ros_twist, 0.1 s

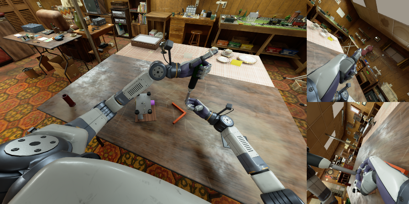R 545 12 192, -33 92 20, 92 37 -17, 0, tips 17 41 106, 19 54 108, 6 45 62, -10 43 56, -22 42 51. L 531 -60 415, -26 -96 -5, -96 26 -4, 0, tips 65 -95 79, 22 -35 63, 5 -32 65, -11 -31 64, -28 -42 73. Base. Head 22 49. Camera 122 29 649, 60 24 -76, 37 -93 0

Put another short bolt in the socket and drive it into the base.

right_twist: {linear: {x: -0.001, y: -0.001, z: 0.012}, angular: {x: -0.01, y: 0.07, z: 0.00}}
right_gripper: {position: 0.000}
right_thumb: {thumb_x: 0.000, thumb_y: 0.000, thumb_z: 0.000}
right_index: {index_x: 0.000, index_y: 0.000, index_z: 0.000}
right_middle: {middle_x: 0.000, middle_y: 0.000, middle_z: 0.000}
right_ring: {ring_x: 0.000, ring_y: 0.000, ring_z: 0.000}
right_little: {little_x: 0.000, little_y: 0.000, little_z: 0.000}
left_twist: {linear: {x: 0.000, y: 0.000, z: 0.000}, angular: {x: 0.00, y: 0.00, z: 0.00}}
left_gripper: {position: 0.000}
left_thumb: {thumb_x: 0.000, thumb_y: 0.000, thumb_z: 0.000}
left_index: {index_x: 0.000, index_y: 0.000, index_z: 0.000}
left_middle: {middle_x: 0.000, middle_y: 0.000, middle_z: 0.000}
left_ring: {ring_x: 0.000, ring_y: 0.000, ring_z: 0.000}
left_little: {little_x: 0.000, little_y: 0.000, little_z: 0.000}
cmd_vel: {linear: {x: 0.000, y: 0.000}, angular: {z: 0.00}}
head: {pan: 0.00, tilt: 0.00}
